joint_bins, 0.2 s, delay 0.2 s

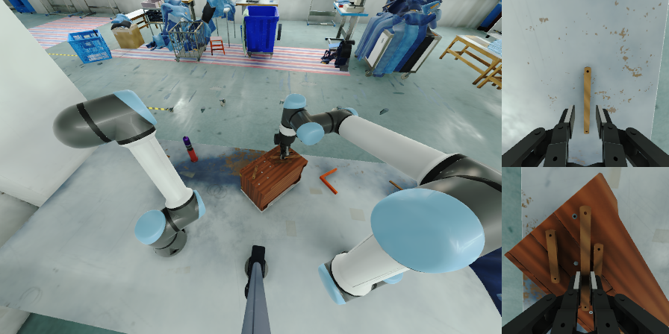R joints 26 7 98 106 90 -75, 479 -66 237, -1 0 -100, -98 -20 1, 11. L joints -46 25 101 125 89 36, 566 753 78, 0 -2 -100, 99 -13 0, 30. Camera -87 11 856, 60 9 -80, 15 -99 0

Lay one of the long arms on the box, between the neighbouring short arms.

128 128 128 128 128 128 1 128 128 128 129 129 128 90
